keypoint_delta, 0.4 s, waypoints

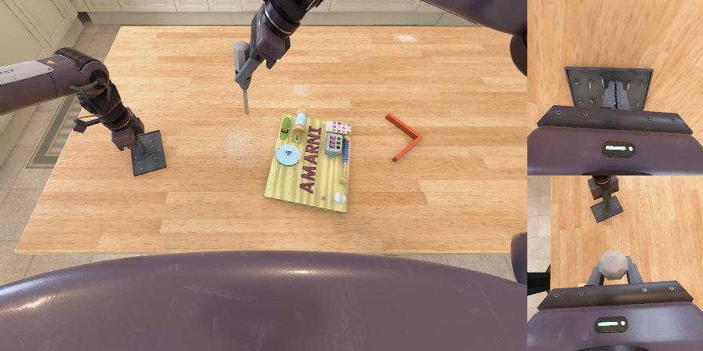R -48 353 444, -57 82 0, 0 0 100, 34. L -379 610 414, 0 100 0, -28 0 96, 2. Base. Head 0 62. Camera 625, 0 89 46, 100 0 0

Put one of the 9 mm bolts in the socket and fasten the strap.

R500499500501500510501500490 L502484499502499497499500506 B500500500 E500499
